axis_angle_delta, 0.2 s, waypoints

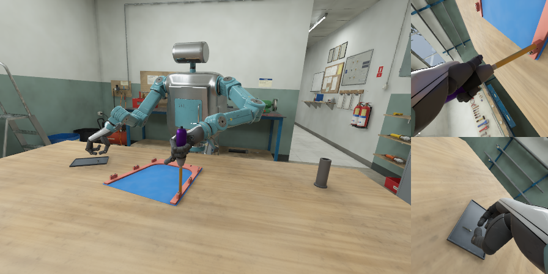R 625 -213 32, 7 5 -100, 64 -77 1, 0, tips 18 37 106, 19 58 108, 7 43 74. L 752 316 156, 88 32 -35, -34 94 1, 0, tips 64 -97 79, 21 -29 76, 5 -27 63. Base. Camera 1187 598 353, -89 -40 -24, -42 91 4

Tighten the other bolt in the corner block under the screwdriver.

right position: 0.1 0.0 0.0; thumb: 0.0 0.0 0.0; index: -0.1 0.0 -0.1; middle: 0.0 0.0 0.0
left position: -0.1 0.0 -0.3; rotation: 0.75 -0.66 0.10 0.3; gripper: 0.0; thumb: 0.1 0.1 0.1; index: 0.1 0.0 -0.9; middle: 0.0 -0.6 -0.5
